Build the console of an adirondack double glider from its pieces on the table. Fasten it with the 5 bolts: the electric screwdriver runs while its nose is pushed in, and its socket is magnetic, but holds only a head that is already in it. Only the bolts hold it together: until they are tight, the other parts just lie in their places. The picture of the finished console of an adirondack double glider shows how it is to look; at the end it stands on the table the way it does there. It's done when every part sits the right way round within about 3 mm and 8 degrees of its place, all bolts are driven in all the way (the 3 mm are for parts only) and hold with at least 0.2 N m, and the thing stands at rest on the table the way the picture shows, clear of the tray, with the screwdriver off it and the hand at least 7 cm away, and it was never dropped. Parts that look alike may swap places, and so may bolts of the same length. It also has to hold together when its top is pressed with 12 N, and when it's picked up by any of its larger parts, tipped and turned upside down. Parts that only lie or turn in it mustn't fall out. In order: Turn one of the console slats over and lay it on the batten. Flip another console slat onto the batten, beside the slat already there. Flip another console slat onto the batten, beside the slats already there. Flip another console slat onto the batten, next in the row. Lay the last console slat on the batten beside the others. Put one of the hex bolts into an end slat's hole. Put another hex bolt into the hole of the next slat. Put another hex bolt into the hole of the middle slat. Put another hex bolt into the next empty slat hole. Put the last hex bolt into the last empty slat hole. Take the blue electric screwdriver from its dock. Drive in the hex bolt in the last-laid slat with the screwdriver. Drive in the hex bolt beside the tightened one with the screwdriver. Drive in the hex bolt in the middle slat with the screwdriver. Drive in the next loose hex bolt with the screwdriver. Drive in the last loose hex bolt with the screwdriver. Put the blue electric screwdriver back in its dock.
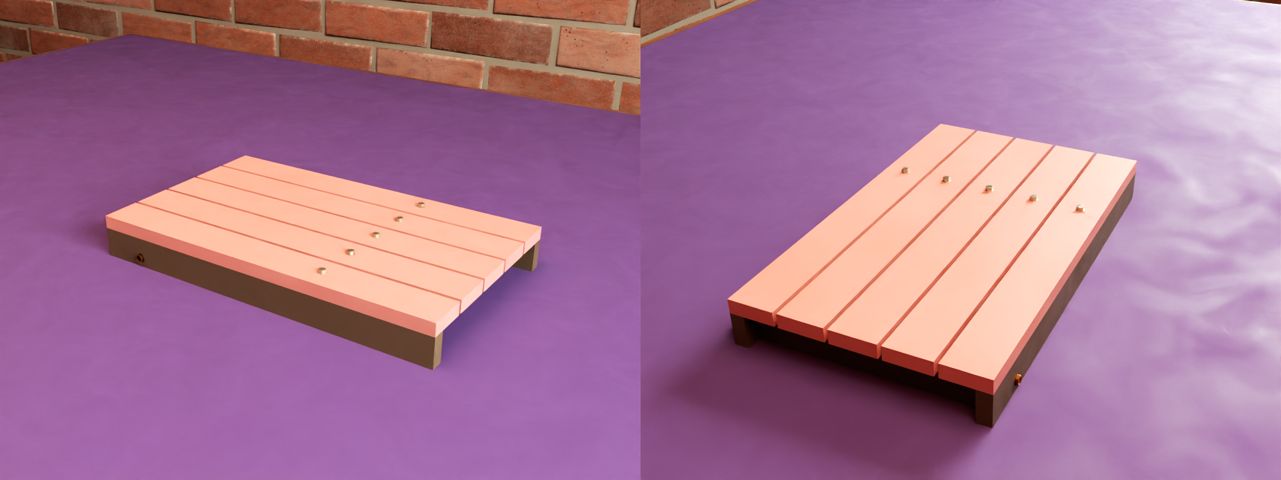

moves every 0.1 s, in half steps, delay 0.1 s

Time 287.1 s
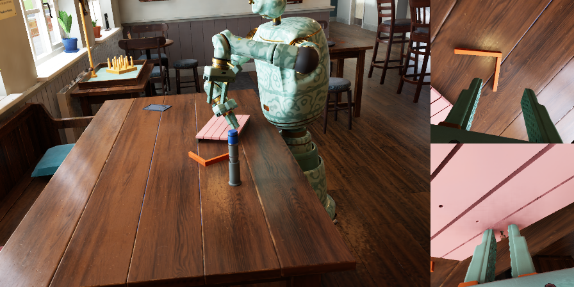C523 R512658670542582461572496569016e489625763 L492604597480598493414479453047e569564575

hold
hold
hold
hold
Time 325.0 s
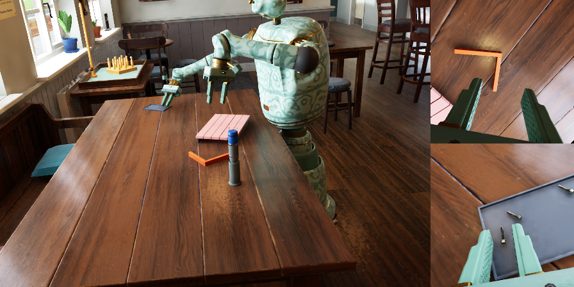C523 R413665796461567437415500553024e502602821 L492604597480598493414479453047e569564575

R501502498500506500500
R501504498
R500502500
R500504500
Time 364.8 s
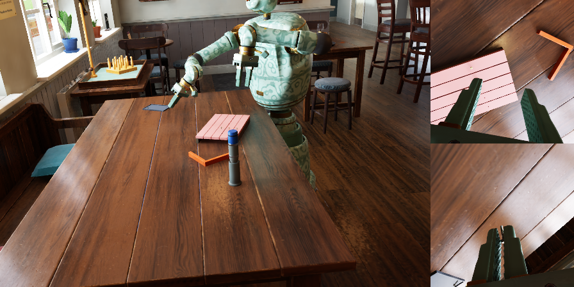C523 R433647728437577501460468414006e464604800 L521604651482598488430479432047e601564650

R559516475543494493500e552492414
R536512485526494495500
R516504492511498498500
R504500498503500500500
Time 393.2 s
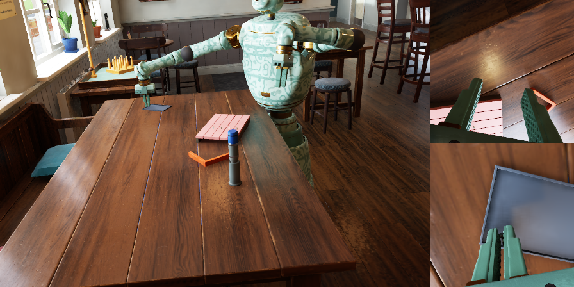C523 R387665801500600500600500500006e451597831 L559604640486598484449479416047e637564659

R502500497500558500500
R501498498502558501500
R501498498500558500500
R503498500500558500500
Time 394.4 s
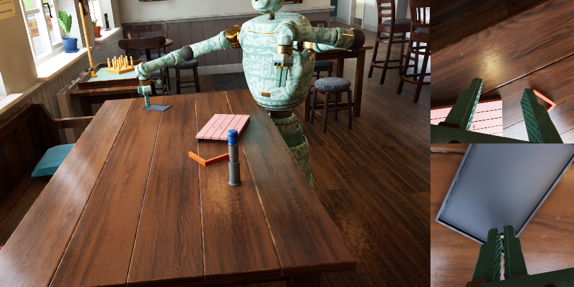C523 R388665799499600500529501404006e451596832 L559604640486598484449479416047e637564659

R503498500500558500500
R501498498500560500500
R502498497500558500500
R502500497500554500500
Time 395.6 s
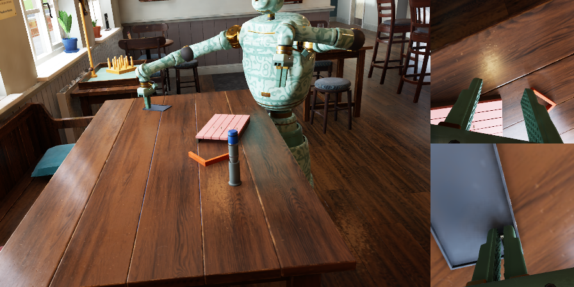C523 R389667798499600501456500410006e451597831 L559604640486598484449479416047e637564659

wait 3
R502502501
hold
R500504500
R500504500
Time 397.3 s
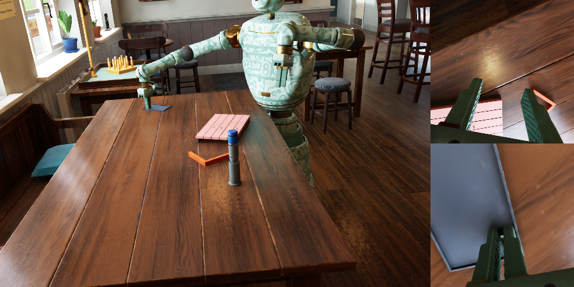C523 R389668798499600501456500410006e451596831 L559604640486598484449479416047e637564659

R502498501500500500510
hold
hold
R500500497
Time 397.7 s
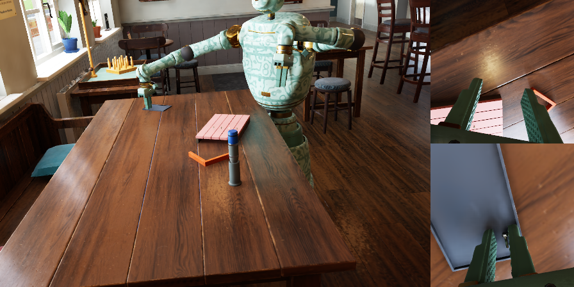C523 R389668798499600501456500410015e451596831 L559604640486598484449479416047e637564659

hold
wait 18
R500492497
R500472497500500500500
R500452497502492501505
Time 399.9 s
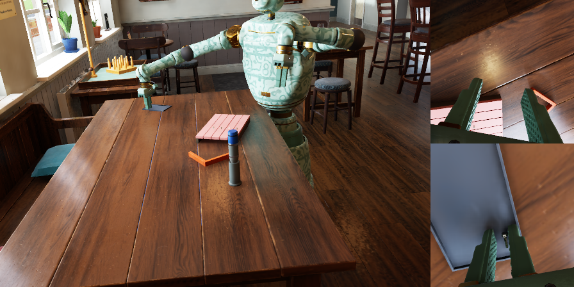C523 R389668798500600501456501410016e451596831 L559604640486598484449479416047e637564659

R502448501505474506500
R502458501508456509500
R503470502510448510500
R503478500511444508500
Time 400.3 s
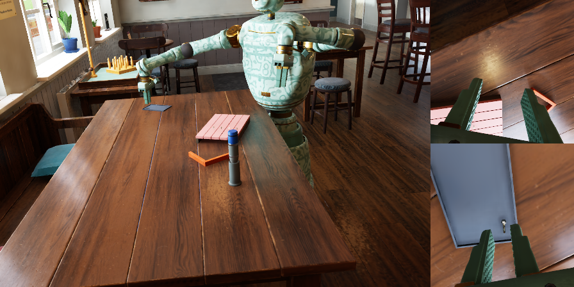C523 R389658798495600504473503404021e451592835 L559604640486598484449479416047e637564659

R502482501513442510500
R502484501514442511505
R503484502516444509500
R503484500518444506500
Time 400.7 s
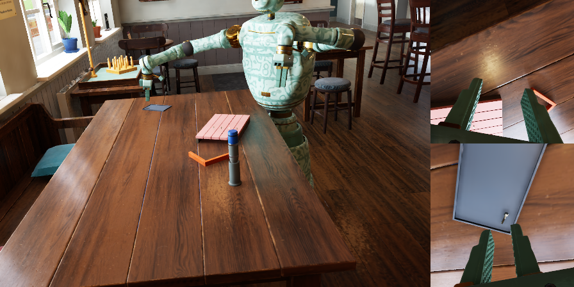C523 R389654798485598509514511402026e452590839 L559604640486598484449479416047e637564659

R502486501521444506500
R503488500521444506500
R504490501521446506500
R502490501522446504505
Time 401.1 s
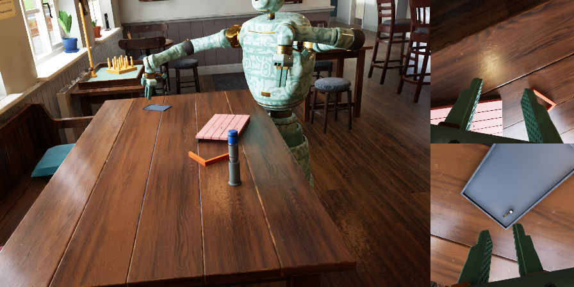C523 R390651798475596515551526418026e453589842 L559604640486598484449479416047e637564659

R502490501525446504500
R503492500528446503500
R503496500529448502500
R503498500527450501500
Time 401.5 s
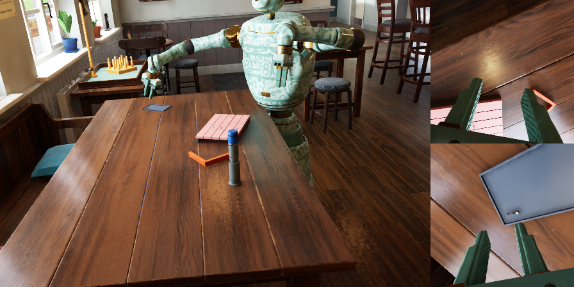C523 R390649798466592520577540450031e453589843 L559604640486598484449479416047e637564659

R503498500530450500500
R503498500531450499505
R503500500531450499500
R502502501533450500500
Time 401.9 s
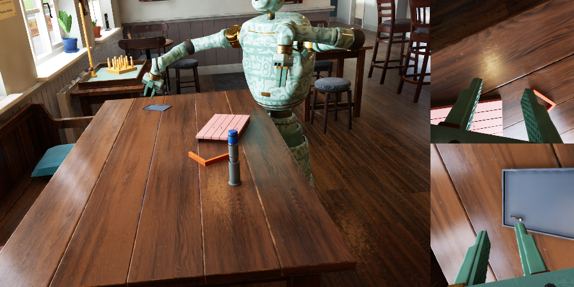C523 R390649798457587525589546492035e453589843 L559604640486598484449479416047e637564659

R503504502536452499500
R504504501537454498500
R504506498538454496500
R503506500539454495503
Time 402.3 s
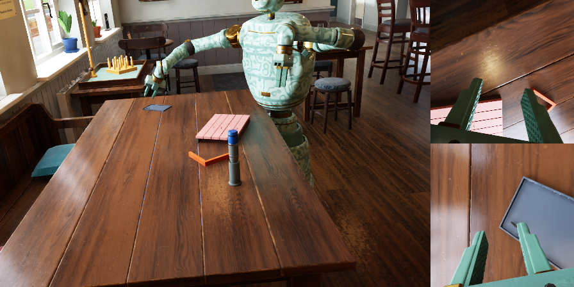C523 R391650798449580530584541535036e453590843 L559604640486598484449479416047e637564659

R503506500539456495500
R503508500539458495495
R503508500540458493500
R504508501539462495500
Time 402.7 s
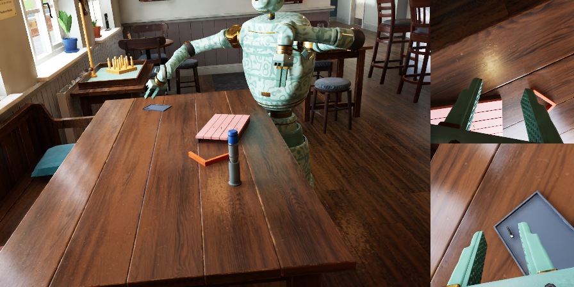C523 R391651797441573534568522569033e453592842 L559604640486598484449479416047e637564659

R503506500532470497500
R503504500522480497500
R502502501511490498500
hold
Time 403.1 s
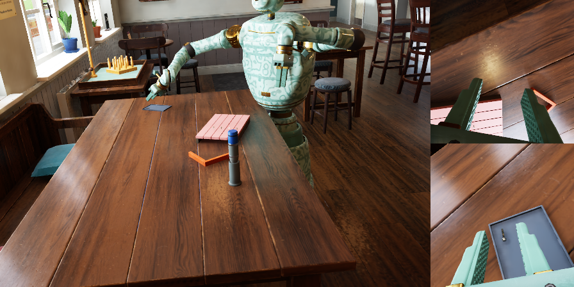C523 R392653797436567537551501586034e453594841 L559604640486598484449479416047e637564659

hold
hold
R500498500
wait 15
R499500502500500500495
R495514504500496500500
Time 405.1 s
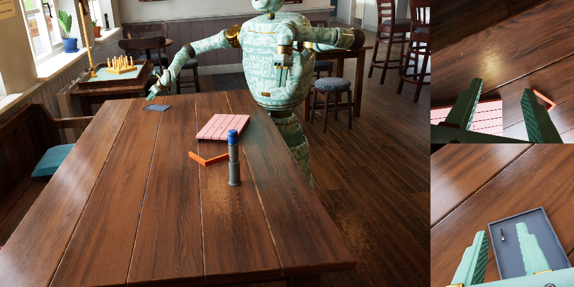C523 R392653797435567537550500587034e453594841 L559604640486598484449479416047e637564659

R489532504500492500490
R486542502498490499500
R486542502498492499500
R489534502500494500500
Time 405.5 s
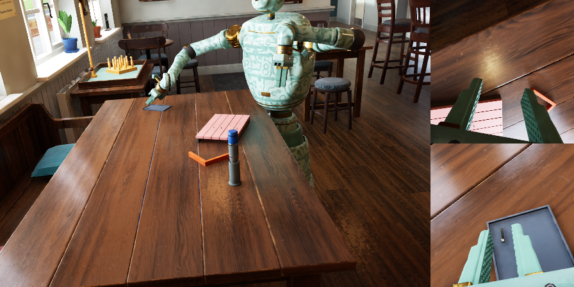C523 R389660798434567534545500589024e454595840 L559604640486598484449479416047e637564659

R492524501
R496512502
hold
hold
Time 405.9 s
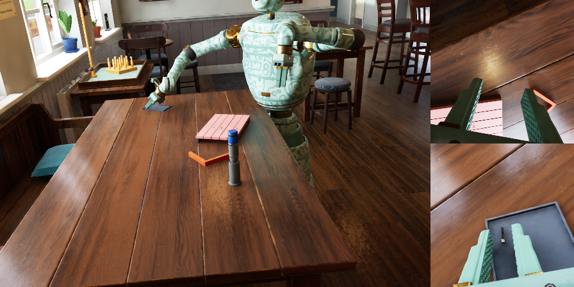C523 R387664798433567533544500590024e454597839 L559604640486598484449479416047e637564659

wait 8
R500500500500500500494
R497502500
R496502502500500500495
R497502500
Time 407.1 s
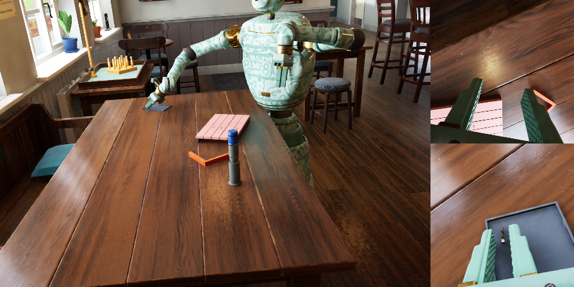C523 R387665798433567533544500590018e454598839 L559604640486598484449479416047e637564659

R497502500
R500504500
hold
R502504501
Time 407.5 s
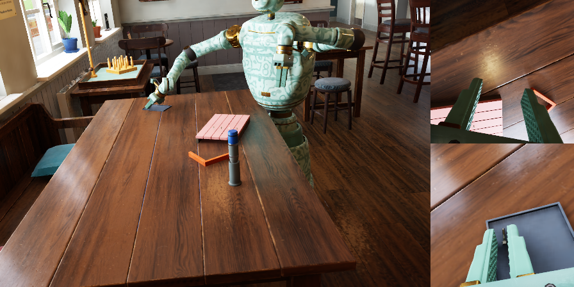C523 R387665798433567533544500590014e454598838 L559604640486598484449479416047e637564659

R502500501
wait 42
R502492501
R502472504
R508448513500500500511
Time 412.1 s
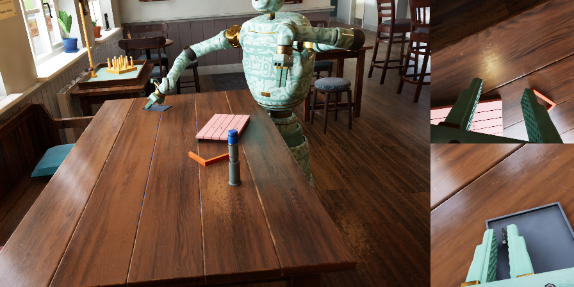C523 R387665798433567533544500590014e454598839 L559604640486598484449479416047e637564659

R527436533500498500500
R545434554500498500509
R552434564500498500500
R549440562501498498500
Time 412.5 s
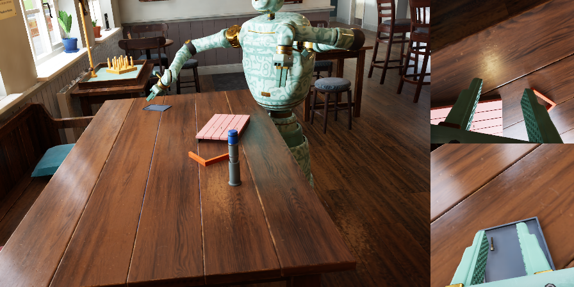C523 R392653804433567532543500590034e456589849 L559604640486598484449479416047e637564659

R538452549501498498500
R524468531
R511484516
hold
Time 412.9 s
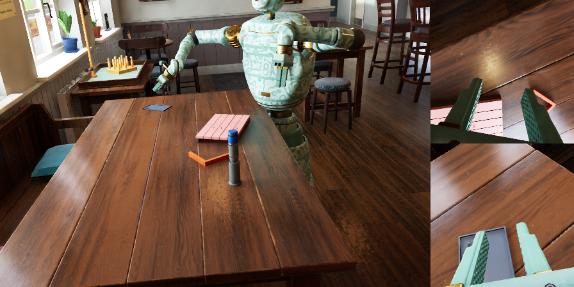C523 R400643814432567531541500591034e461577859 L559604640486598484449479416047e637564659

hold
hold
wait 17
R500500500500500500503
R496514502500498500500
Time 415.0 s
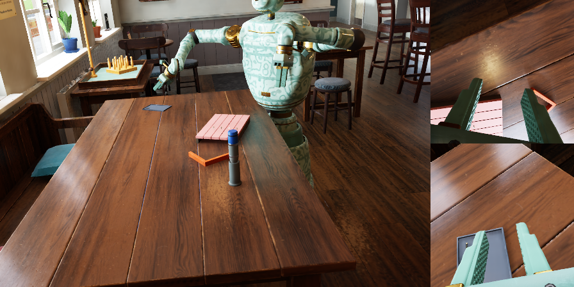C523 R400642815433567531541499591034e461576860 L559604640486598484449479416047e637564659

R490530503500496500491
R484542505500494500500
R484550505500494500489
R482552507497494500500
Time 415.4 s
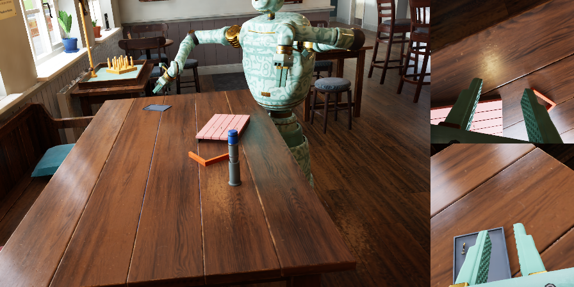C523 R398648816432567530539499592028e461578859 L559604640486598484449479416047e637564659

R484550505497494500500
R485546504500494500500
R488542503
R489534502500496500500
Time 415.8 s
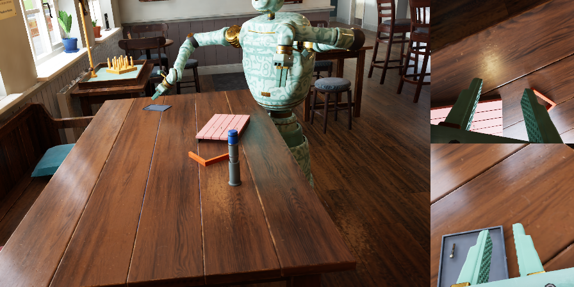C523 R394659817431567526535500594026e460583857 L559604640486598484449479416047e637564659

R492524501500498500503
R496512502
R499504502499500502496
hold
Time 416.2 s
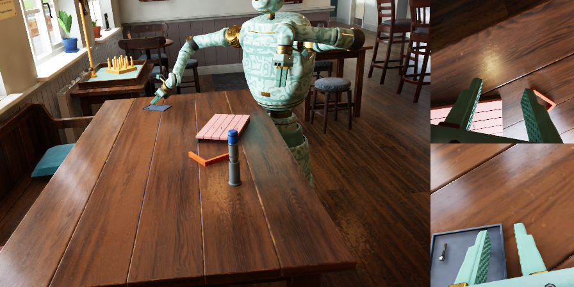C523 R392664817431567526534499594029e459586855 L559604640486598484449479416047e637564659

R502498501500500500500
hold
hold
hold
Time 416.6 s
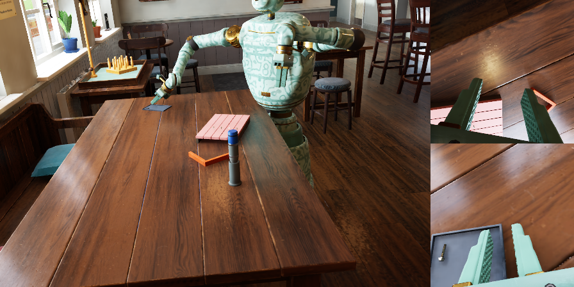C523 R392664817430567525534500594024e459586855 L559604640486598484449479416047e637564659

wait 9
R500500500500498500495
R498502499500494500500
R497502500500492500496
R496502502500492500500
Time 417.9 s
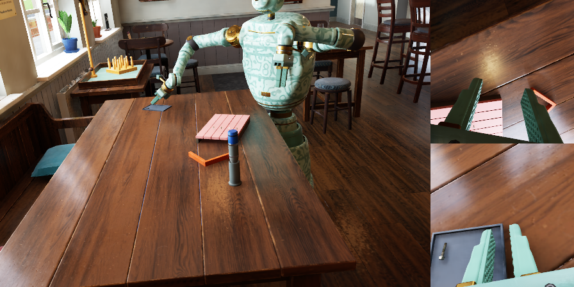C523 R392665817430567524532500595015e459586855 L559604640486598484449479416047e637564659

R496502502500492500500
R497502500
R500502500
R501504498
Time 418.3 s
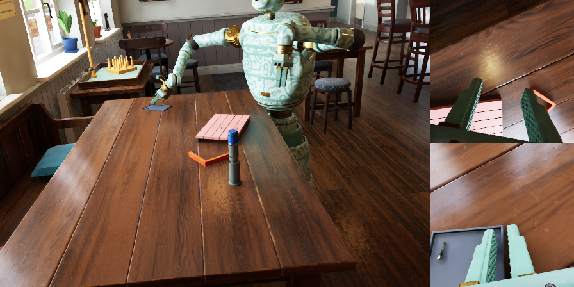C523 R391665817429567521528500596015e459585856 L559604640486598484449479416047e637564659

R500504500
R500504500
hold
R500500500
hold
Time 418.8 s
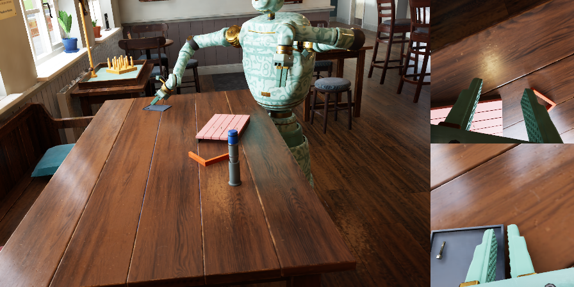C523 R391666817429567521528500596015e459585855 L559604640486598484449479416047e637564659

hold
R502500501
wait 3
R500500500500500500485
hold
hold
R500500503
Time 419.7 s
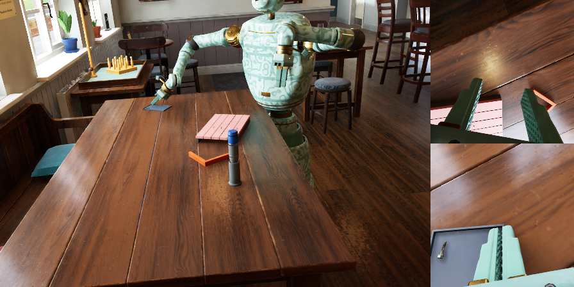C523 R391666817429567521528500596003e459585855 L559604640486598484449479416047e637564659

hold
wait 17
R500500503500498500514
R500500503500498500513
hold
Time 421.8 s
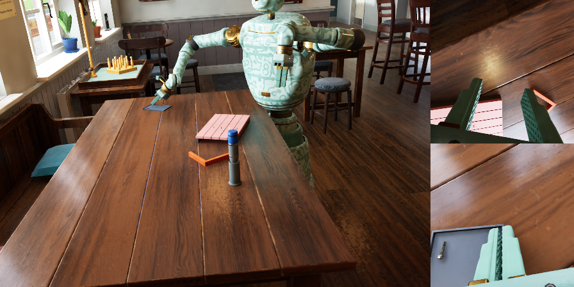C523 R391666817429567521529500596016e459585856 L559604640486598484449479416047e637564659

hold
hold
hold
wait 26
R500492500
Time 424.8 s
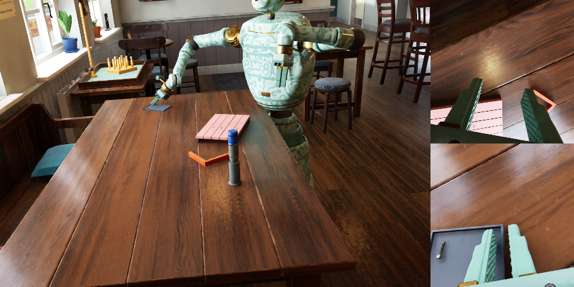C523 R391666817429567520528500596016e459585856 L559604640486598484449479416047e637564659

R501472498
R500448490500502500507
R501430473500506500500
R500430450500512500511
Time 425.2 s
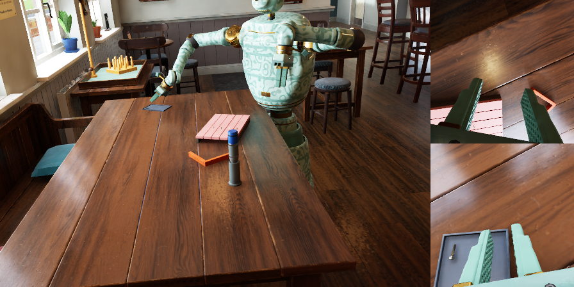C523 R391659815429567521529500596023e460583857 L559604640486598484449479416047e637564659

R501454428500516500500
R501482426500516500500
R500508440500512500500
R501518463502508501500
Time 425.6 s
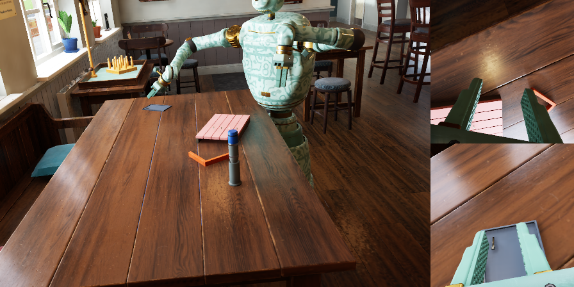C523 R392651801432567528538500592034e456588850 L559604639486598484449479416047e637564659

R500512483
hold
hold
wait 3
R502500501
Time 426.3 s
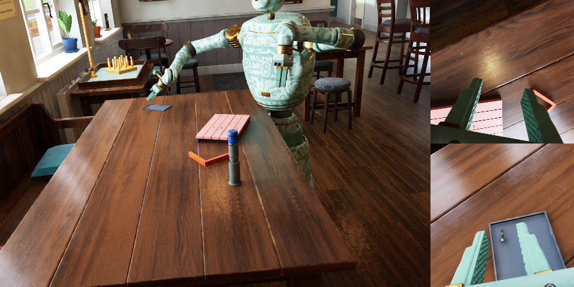C523 R392653798432567530540500591034e455592845 L559604640486598484449479416047e637564659

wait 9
R500502500500500500494
R494516501500502500500
R488534499500504500495
R486542499500506500500
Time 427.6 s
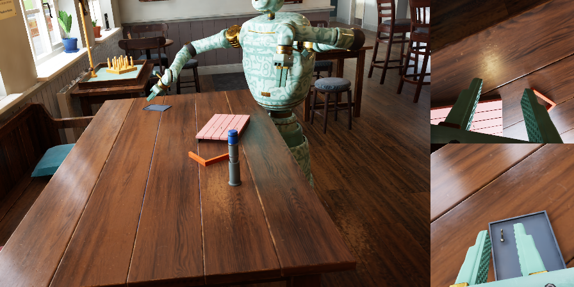C523 R391654798432567531541500591028e455593844 L559604640486598484449479416047e637564659

R484540501
R488530503500502500500
R493520502
R497510500
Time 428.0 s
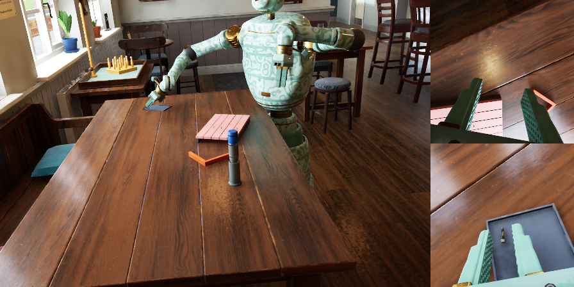C523 R388663798433567533544499590024e454598840 L559604640486598484449479416047e637564659

hold
hold
hold
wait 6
R502500501500500500494
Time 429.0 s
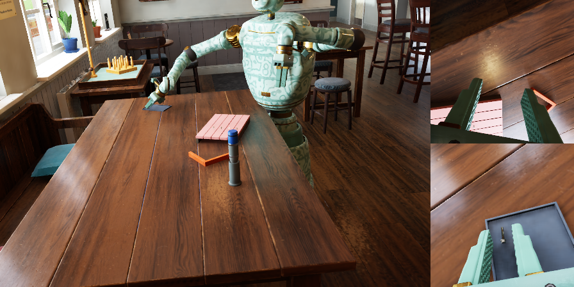C523 R388664798433567533544500590024e454599839 L559604640486598484449479416047e637564659

R499502502
R497502500500500500496
R497502500
R499502502
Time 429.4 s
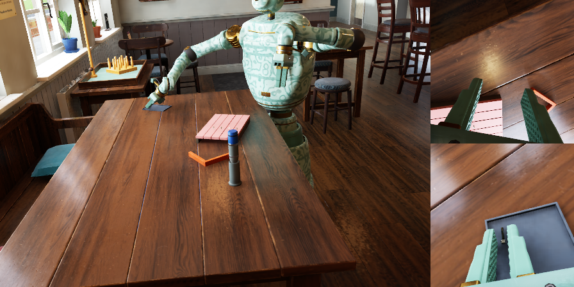C523 R387665798433567533544499590014e454599839 L559604640486598484449479416047e637564659

R499504502
R499504502
R500500500
hold
hold
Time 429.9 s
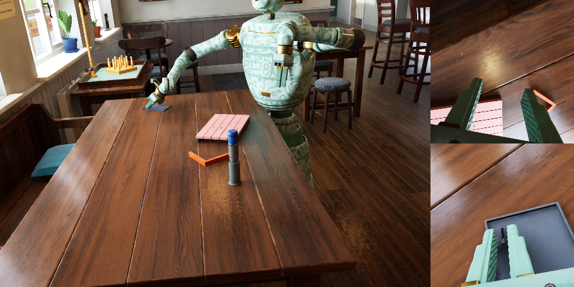C523 R387665798433567533544499590014e455599839 L559604640486598484449479416047e637564659

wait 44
R499498502500500500504
R500484500
R503466500498500499526
R511444498
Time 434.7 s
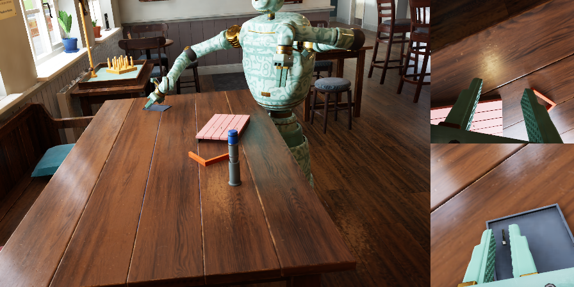C523 R387663798433567533544500590032e454599839 L559604640486598484449479416047e637564659

R521428498500500500525
R527420498
R528422496500500500510
R522438497
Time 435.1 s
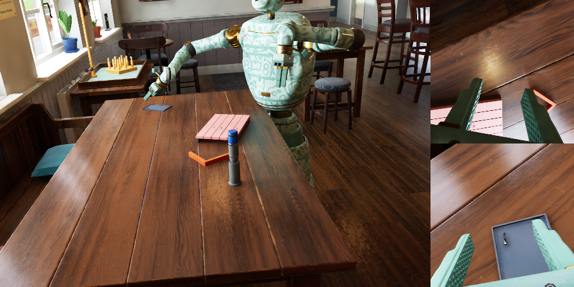C523 R391648798433567532543500590080e454593844 L559604640486598484449479416047e637564659

R516456499
R507476500
R503490500
hold
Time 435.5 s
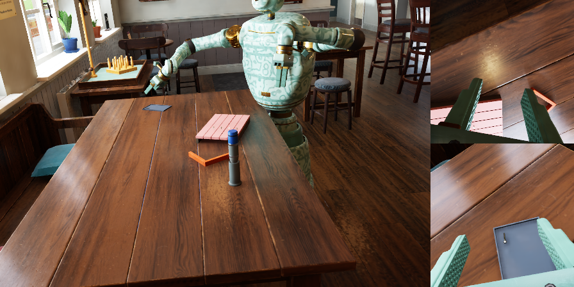C523 R394640797433567532543500590080e455589846 L559604640486598484449479416047e637564659

hold
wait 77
R499504502500502500482
R496518502500504500500
R493534500500506500473
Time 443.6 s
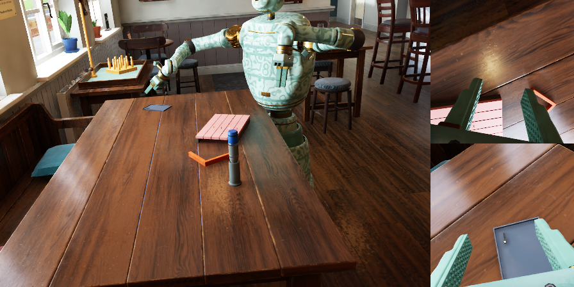C523 R394641797434567533544500590061e455589846 L559604640486598484449479416047e637564659

R490548500500508500500
R489548502500506500500
R492540501500504500500
R497524500499504502500
